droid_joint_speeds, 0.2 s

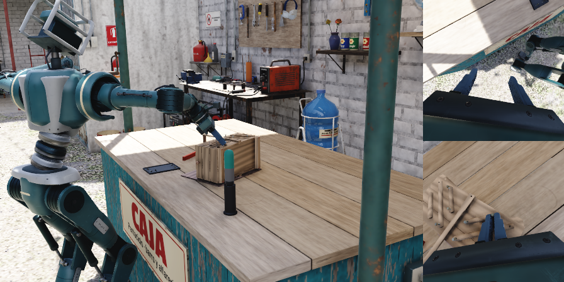R joints 51 92 -63 122 -135 79 93, 400 -511 170, 36 -51 -78, -81 -58 0, 6. L joints 104 82 -89 114 -70 87 -36, 391 324 273, 11 -32 -94, -94 -34 0, 69. Torso joints 369. Base. Camera -1024 -1475 599, 79 56 -24, 57 -82 -3

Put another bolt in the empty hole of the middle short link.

[0.00, 0.00, 0.00, 0.00, 0.00, 0.00, 0.00, 1.00, 0.00, 0.00, 0.00, 0.00, 0.00, 0.00, 0.00, 0.37, 0.000, 0.000, 0.000, 0.00]
